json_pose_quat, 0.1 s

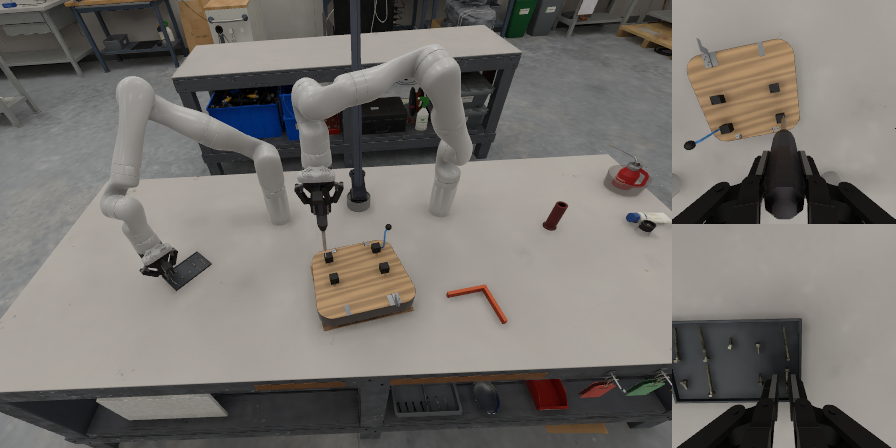R 342 -697 32, -1 0 -100, 74 -67 -1, 11. L 358 -133 317, 1 -1 -100, 0 -100 1, 30. Camera 1043 -77 929, -71 -2 -71, 2 100 -5
{"right": {"position": [0.342, -0.697, 0.032], "rotation": [0.003, -0.913, -0.407, 0.003], "gripper": 0.011}, "left": {"position": [0.358, -0.133, 0.317], "rotation": [0.006, 1.000, 0.001, 0.007], "gripper": 0.030}}

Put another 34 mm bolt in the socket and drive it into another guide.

{"right": {"position": [0.342, -0.697, 0.030], "rotation": [0.002, -0.913, -0.407, 0.002]}, "left": {"position": [0.357, -0.133, 0.319], "gripper": 0.020}}
